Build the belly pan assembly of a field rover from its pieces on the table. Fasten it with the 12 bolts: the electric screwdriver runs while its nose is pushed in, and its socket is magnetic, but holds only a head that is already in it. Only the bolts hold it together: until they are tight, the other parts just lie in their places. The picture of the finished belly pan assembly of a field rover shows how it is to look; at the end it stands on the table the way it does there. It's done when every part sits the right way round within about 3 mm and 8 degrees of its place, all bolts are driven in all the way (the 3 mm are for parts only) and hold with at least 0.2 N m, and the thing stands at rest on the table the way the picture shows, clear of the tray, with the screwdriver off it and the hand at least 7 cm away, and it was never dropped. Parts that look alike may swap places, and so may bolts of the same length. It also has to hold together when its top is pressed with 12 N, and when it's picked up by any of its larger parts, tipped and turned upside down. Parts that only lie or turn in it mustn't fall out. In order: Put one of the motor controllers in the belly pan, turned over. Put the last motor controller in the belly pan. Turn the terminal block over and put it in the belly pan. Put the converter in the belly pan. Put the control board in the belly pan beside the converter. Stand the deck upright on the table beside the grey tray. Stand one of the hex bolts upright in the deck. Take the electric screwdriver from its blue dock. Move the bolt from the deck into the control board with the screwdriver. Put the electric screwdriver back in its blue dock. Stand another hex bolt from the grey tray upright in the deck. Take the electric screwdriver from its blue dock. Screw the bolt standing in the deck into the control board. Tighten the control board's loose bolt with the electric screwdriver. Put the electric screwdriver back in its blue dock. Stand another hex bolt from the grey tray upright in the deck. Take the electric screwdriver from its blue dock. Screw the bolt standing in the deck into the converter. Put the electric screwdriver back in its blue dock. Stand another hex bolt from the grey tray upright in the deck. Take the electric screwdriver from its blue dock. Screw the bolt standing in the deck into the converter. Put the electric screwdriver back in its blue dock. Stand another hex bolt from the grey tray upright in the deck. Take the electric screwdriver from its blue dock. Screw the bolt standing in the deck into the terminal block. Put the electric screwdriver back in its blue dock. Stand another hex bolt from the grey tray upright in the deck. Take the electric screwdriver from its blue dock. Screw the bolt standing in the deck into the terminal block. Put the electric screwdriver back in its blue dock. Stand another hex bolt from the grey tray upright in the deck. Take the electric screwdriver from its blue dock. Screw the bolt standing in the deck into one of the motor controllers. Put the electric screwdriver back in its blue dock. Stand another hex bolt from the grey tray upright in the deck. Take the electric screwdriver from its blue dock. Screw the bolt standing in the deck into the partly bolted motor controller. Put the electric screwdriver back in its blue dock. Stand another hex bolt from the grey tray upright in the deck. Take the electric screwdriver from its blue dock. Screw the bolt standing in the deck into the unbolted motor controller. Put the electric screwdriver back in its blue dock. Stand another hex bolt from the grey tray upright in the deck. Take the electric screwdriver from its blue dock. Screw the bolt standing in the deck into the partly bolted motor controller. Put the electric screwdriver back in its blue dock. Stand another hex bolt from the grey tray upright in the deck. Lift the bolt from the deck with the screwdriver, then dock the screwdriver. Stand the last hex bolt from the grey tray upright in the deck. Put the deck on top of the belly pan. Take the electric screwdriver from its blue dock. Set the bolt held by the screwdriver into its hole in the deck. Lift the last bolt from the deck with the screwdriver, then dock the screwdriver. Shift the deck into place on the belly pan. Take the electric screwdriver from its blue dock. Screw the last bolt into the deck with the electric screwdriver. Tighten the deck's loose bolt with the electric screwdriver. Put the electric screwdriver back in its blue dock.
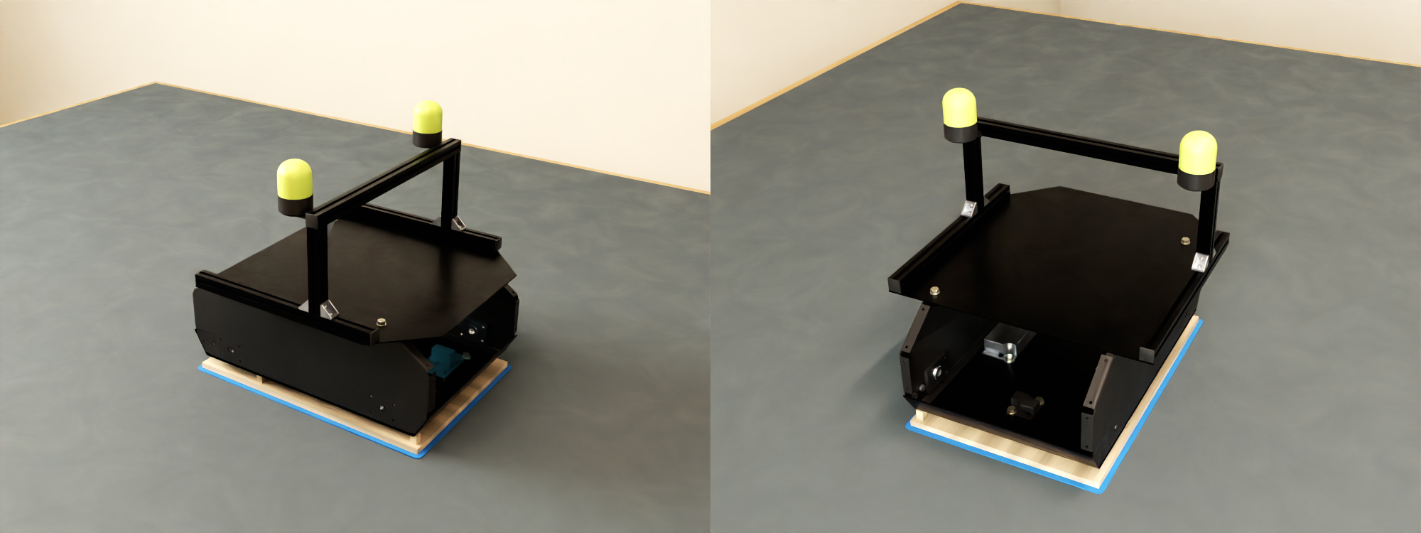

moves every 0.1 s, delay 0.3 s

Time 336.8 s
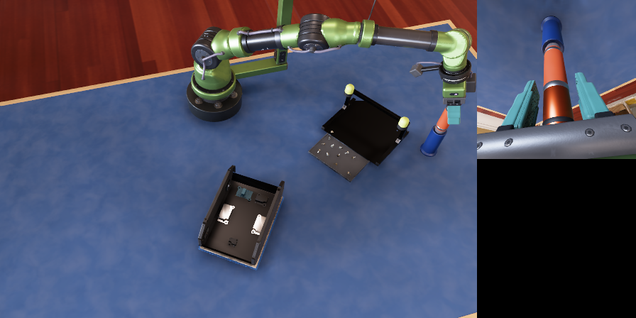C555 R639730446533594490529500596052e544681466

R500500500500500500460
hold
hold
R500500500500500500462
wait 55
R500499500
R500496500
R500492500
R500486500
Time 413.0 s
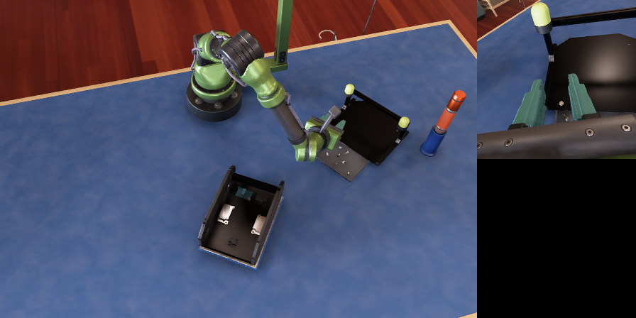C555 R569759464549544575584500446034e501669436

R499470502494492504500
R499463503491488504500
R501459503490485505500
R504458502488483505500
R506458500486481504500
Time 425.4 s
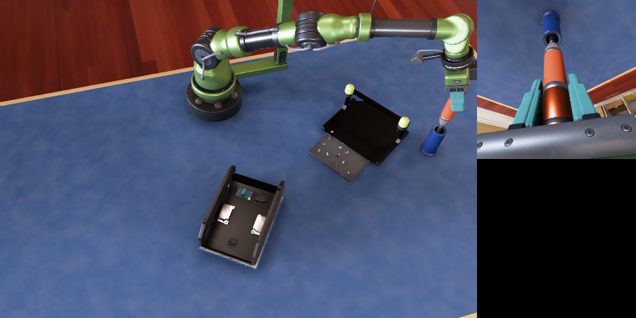C555 R638719446536593489529500596034e542678465

R487475510500501497500
R479483515499502497500
R471491522499502496500
R465496527500502496500
R461500527500502496500
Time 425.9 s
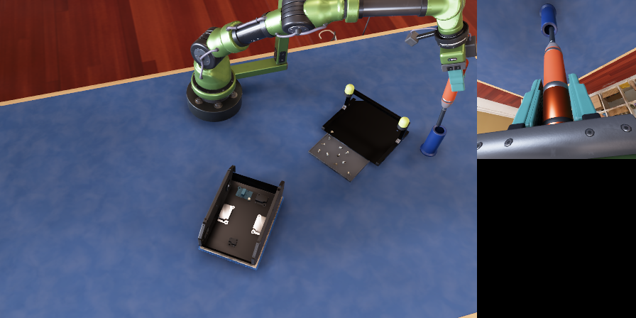C555 R632704450543590487530500595034e533667465

R461503524500502496500
R462503514500502497500
R463501501e464483516
R463502490500501500500
R463505484500501502500
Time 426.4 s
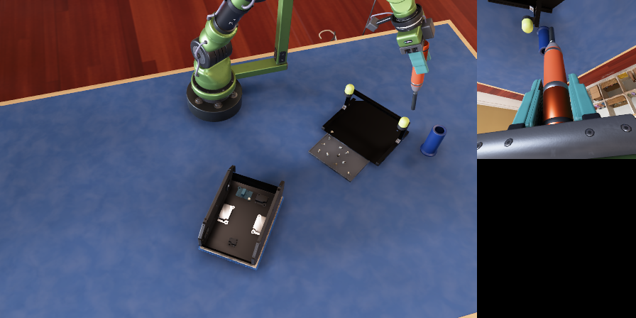C555 R612704463550585484533498594034e509648470

R460508487500500504500
R456511494501499505500
R454515499501500507500
R455518502502500507500
R455517504502500507500
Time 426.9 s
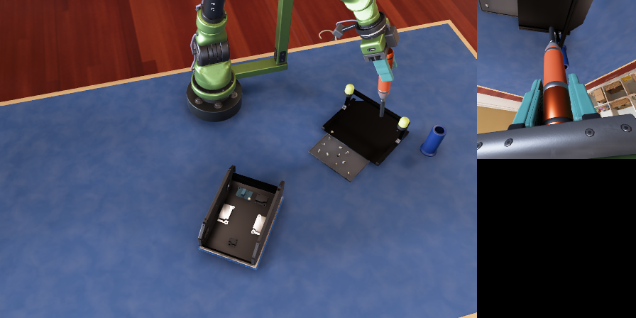C555 R593706458548586484535498594034e491641482

R456516504501500507500
R462516504501499506500
R470517503502499505500
R481514502501500504500
R490510501
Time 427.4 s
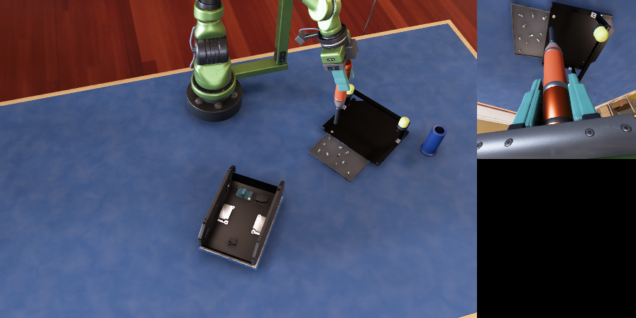C555 R566717459536592486535500594034e484640507

R496505500
hold
hold
hold
hold
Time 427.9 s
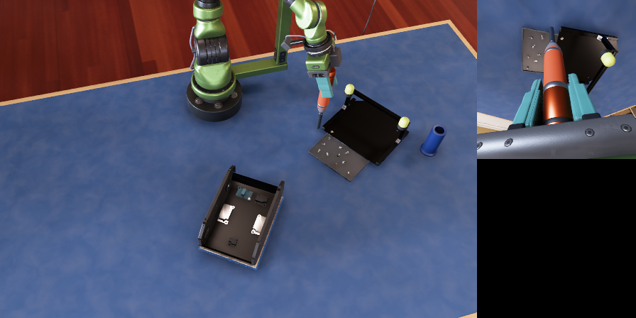C555 R559723460532594487535501594034e482641511

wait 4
R505501501
R511503502
R516505502
R520506501
R520506501
R517506502
R512504501
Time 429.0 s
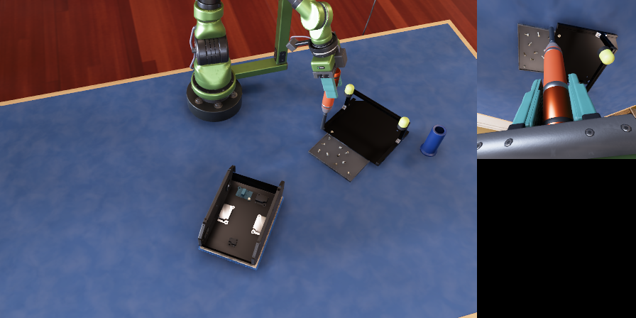C555 R563724460532594487535501594034e484640506

R505503500
R501503501
R500503501
R500503500
R500503500
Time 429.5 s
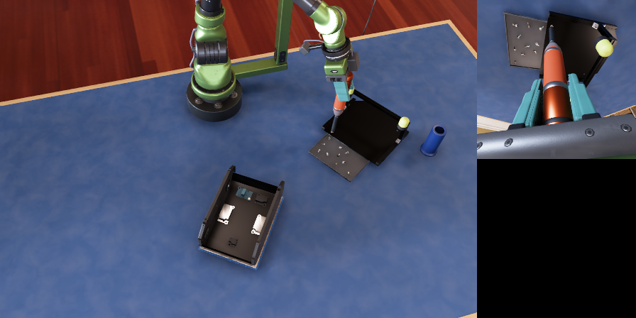C555 R571727461532594487535501594034e487639493

R499503500
R499504500
hold
R499504500
R499504500
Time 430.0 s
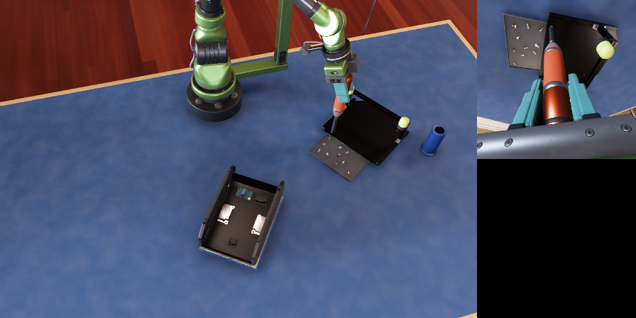C555 R571729461532594487535501594034e487639492

R500503501
hold
R500503501
R499503501
R498503501
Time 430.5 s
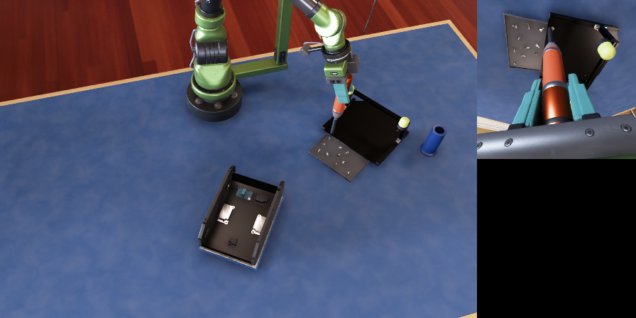C555 R571729461532594487535501594034e487639491

hold
R498503499
hold
R498503498
hold
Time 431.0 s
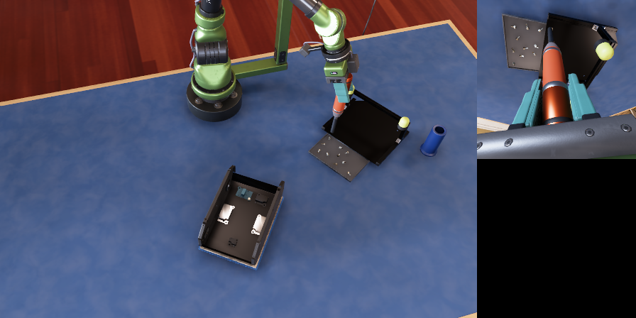C555 R571729461532594487535501594034e487639492

R499503499
hold
R499503500
R499501500
R499498500
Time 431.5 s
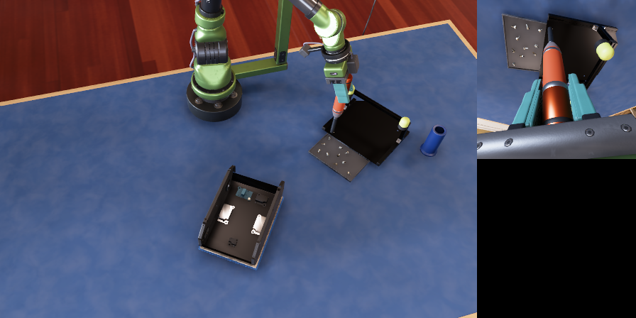C555 R571729461532594488535500594034e487639491

R499495500
R499492500
R494489499
R486488498e497502534
R478490497
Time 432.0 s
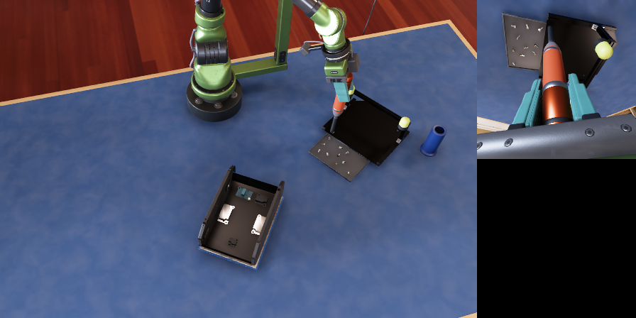C555 R571728461532594487535501594034e487639493

R472493497
R478495499
R490497500
hold
hold
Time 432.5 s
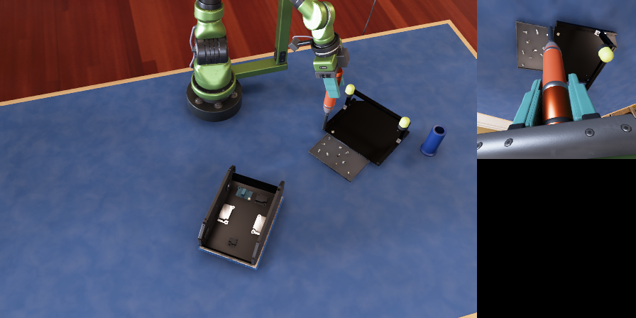C555 R564723460533594487535501594034e484641509

hold
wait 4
R502500500
R508502501
R515504501
R519506501
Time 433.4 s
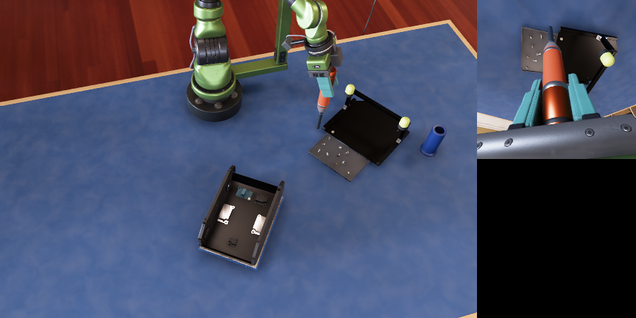C555 R559723460532594487535501594034e483641512

R521507501
R519506501
R515505501
R508504501501500499500
R503503500
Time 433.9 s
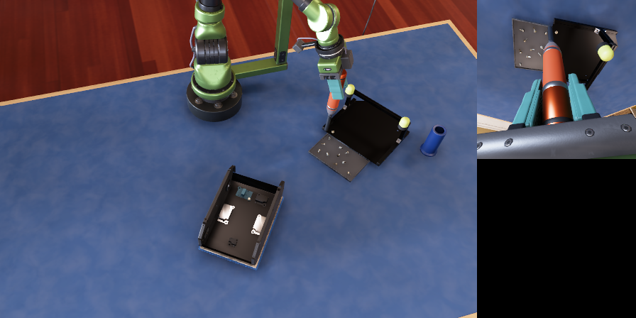C555 R566725460532594487535501594034e487639501

R500503500501500499500
R499503501
R499502500
R500503500
R500504500
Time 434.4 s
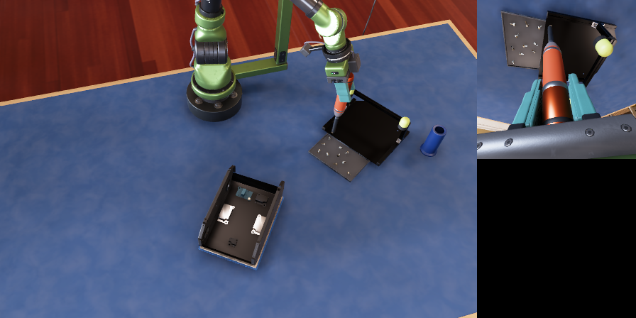C555 R572728461533594488535500594034e487639492

R499504500
R499503499
R500503499
hold
R500503502
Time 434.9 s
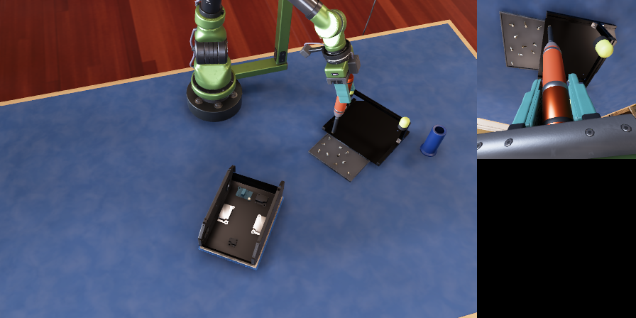C555 R572729461534593488535499594034e487639491

hold
R499503502
R499502502
hold
R499502499
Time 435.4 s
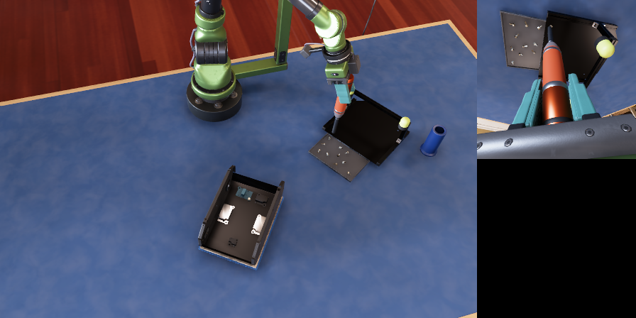C555 R572729461533593488535500594034e488639490

R498502498
hold
hold
R500502499
hold
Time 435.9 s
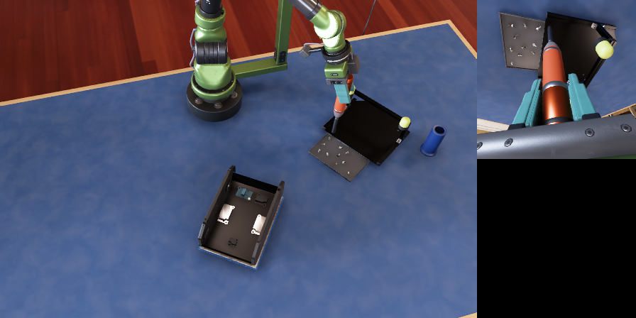C555 R572729461534593489535498594034e487639491

R500501500
hold
hold
R499501500
R499498500
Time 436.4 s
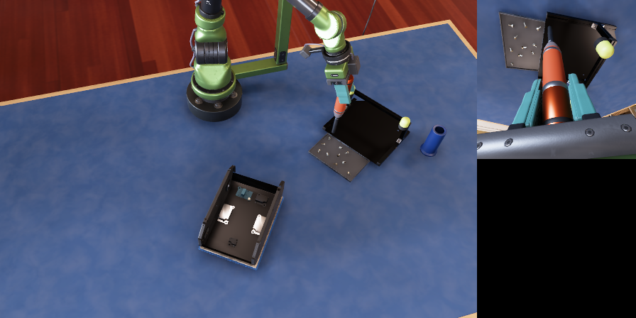C555 R572729461534594489535498594034e488639490

R499495500
R500491499
R497489499
R489490498e500501533
R481491498
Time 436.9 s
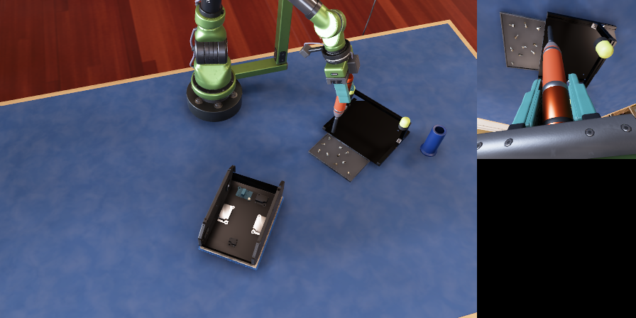C555 R571728461534593489535499594034e487639492

R474492498
R474493500
R485496500
R495499500
hold
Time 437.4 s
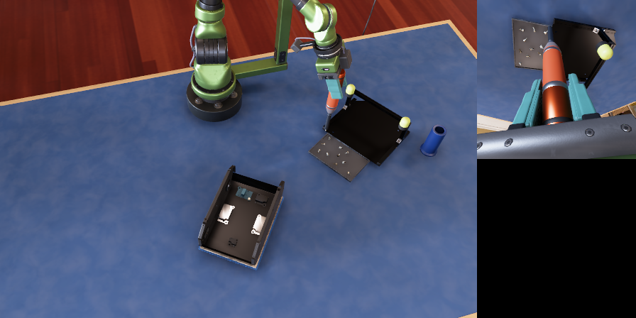C555 R564724460534593489535499594034e486640508

R500499499
hold
hold
hold
hold
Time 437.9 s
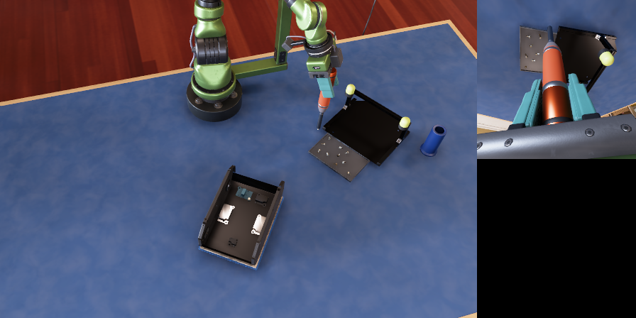C555 R560723460534593489535499594034e484641512

hold
hold
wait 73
R499497500
R499492499
R496486494500503500500
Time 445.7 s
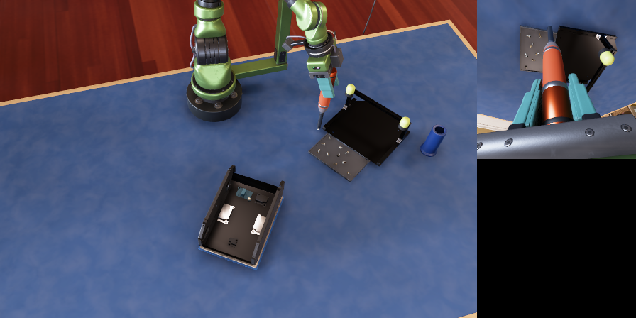C555 R560723460534593489535499594034e484641512

R490483487500506500500
R483484478500510500500
R477487469500514500500e505502507
R473489464500516500500
R470489464500517500500
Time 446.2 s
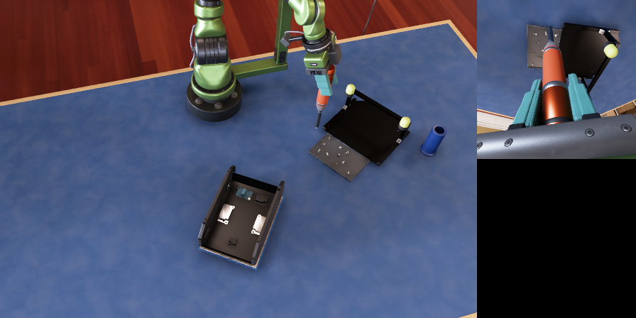C555 R557717456533593487541499591034e484642515

R469489465499517500500
R467489466499517500500
R465488467500517500500
R463488469500517500500
R463489471500517500500
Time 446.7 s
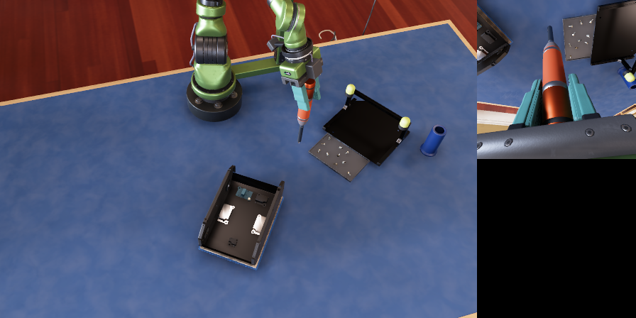C555 R541711437527593477567499574034e486642516

R462490472500517500500
R462490473500517500500
R461489475500517501500e506499491
R462491478499516501500
R465496481499514500500
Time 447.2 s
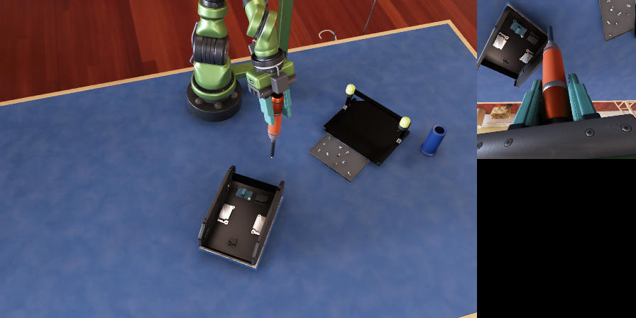C555 R520705420519593470587498549034e488642512

R472506486500511500500
R482519492500507500500
R492528496500504500500
R498532499
R500528501
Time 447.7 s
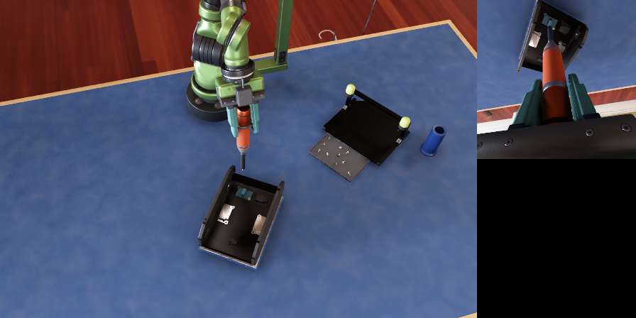C555 R502705410510593466597499525034e489640507

R500520501
R500511501
R500504501
R500500501
hold
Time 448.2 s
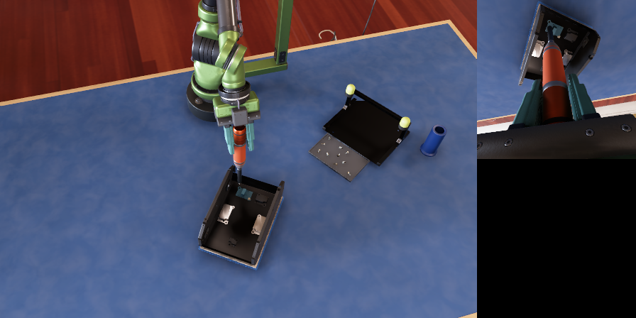C555 R501719409509593465597499523034e488640502

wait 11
R500502500
R500505499
R500507499
R500506500
R500504500
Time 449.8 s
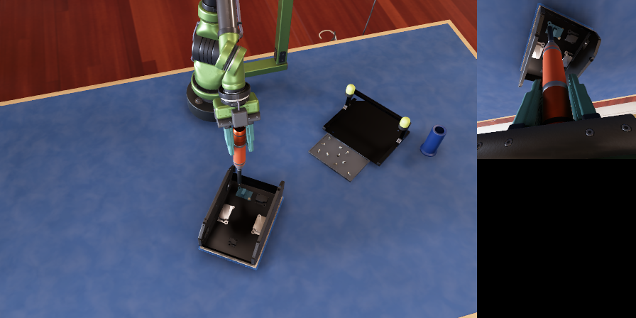C555 R501720409509593465597499523034e488640502

R500502500
R500501500
hold
hold
hold
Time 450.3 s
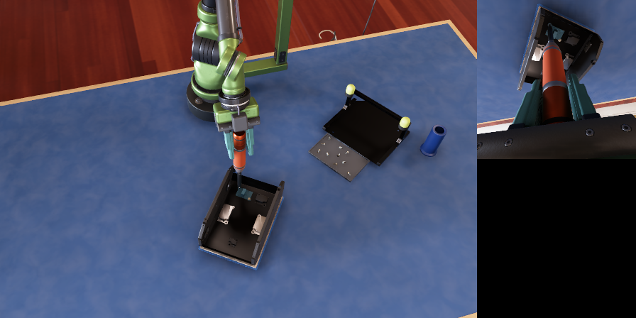C555 R501723409509593466597499523034e487639500

hold
hold
R500499501
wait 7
R499501500
R499502501
R500502501
R500501500
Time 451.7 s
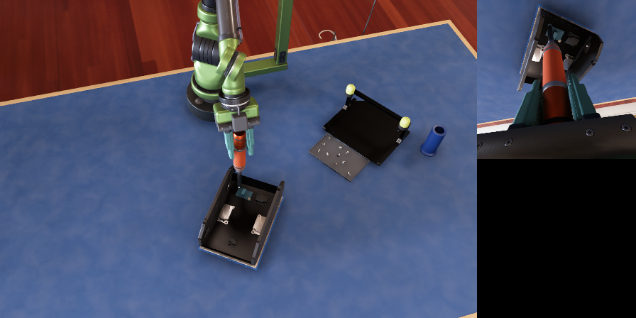C555 R501724409509593466597499523034e487639500

R500501500
hold
R500500501
hold
hold
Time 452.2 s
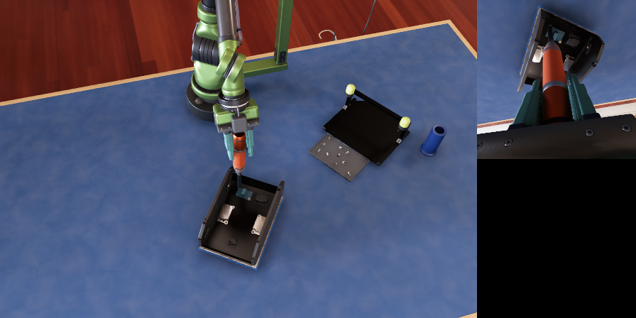C555 R501725409509593465597499523034e487639500

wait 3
R499500500
hold
hold
R500500500
R500500499
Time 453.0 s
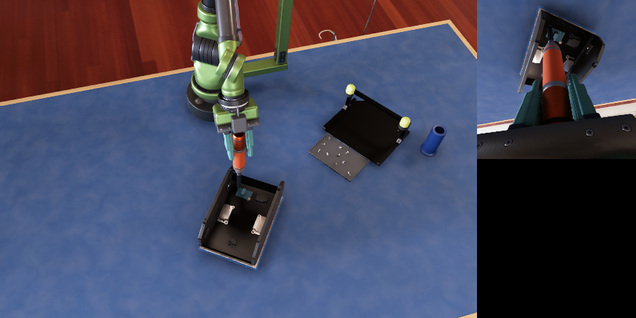C555 R500725410509593465597499523034e487639500

hold
R501500500
hold
hold
hold
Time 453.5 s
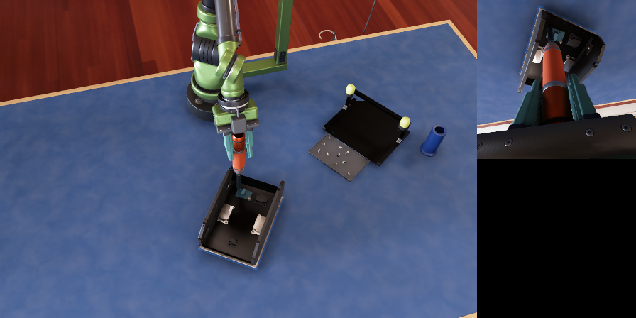C555 R500725409509593466597499523034e487639500

R500500501
hold
hold
hold
hold
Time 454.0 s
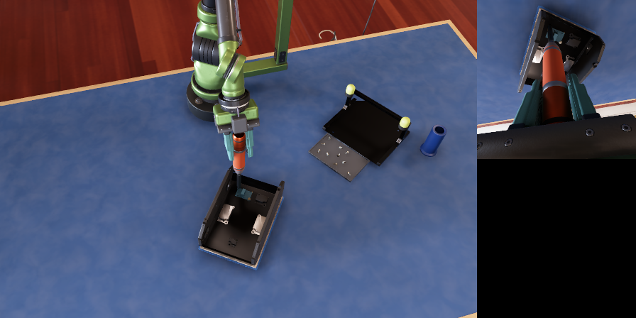C555 R501725410509593465597499523034e487639500

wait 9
R500501500
R500503500
R499505500
R499505501
hold
R499504500
hold
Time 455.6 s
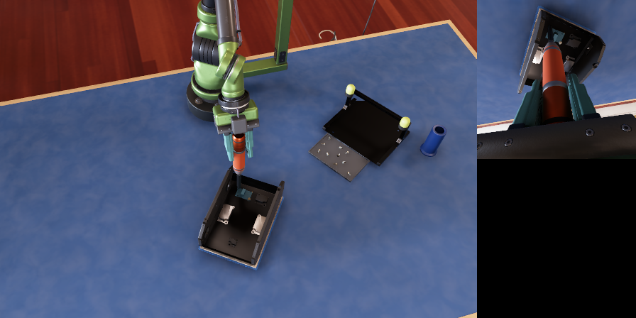C555 R500726409509593465597499523034e487639500

hold
hold
R501504501
hold
R501504501
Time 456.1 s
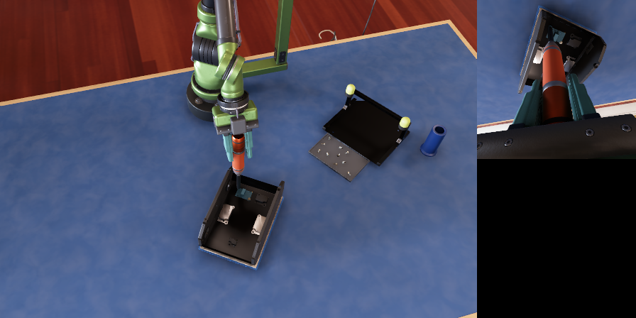C555 R500726409509593465597499523034e487639499

hold
R500505501
hold
hold
hold
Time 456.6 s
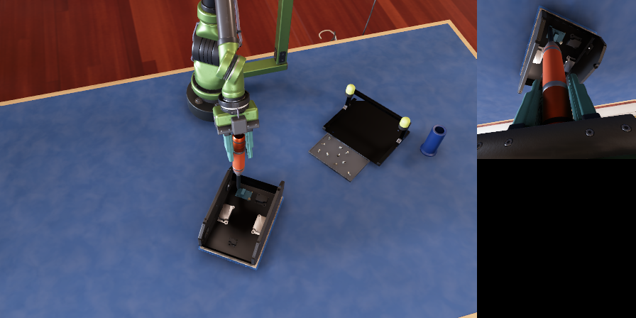C555 R500726409509593465597499523034e487639499

hold
hold
hold
hold
hold
